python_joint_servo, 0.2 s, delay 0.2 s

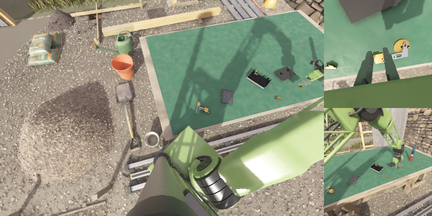R joints 7 53 81 -5 43 110, 1004 -136 48, 5 -7 -100, 91 -40 7, 24. Torso joints 578. Base. Camera -21 235 713, 25 26 -93, 72 -69 0
arm.servo_j([0.126, 0.925, 1.418, -0.096, 0.748, 1.927])
arm.gripper.move(0.024)
torso.move(0.578)
base.move(0.000, 0.000, 0.000)

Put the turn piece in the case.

arm.servo_j([0.101, 0.896, 1.464, -0.077, 0.740, 1.375])
arm.gripper.move(0.014)
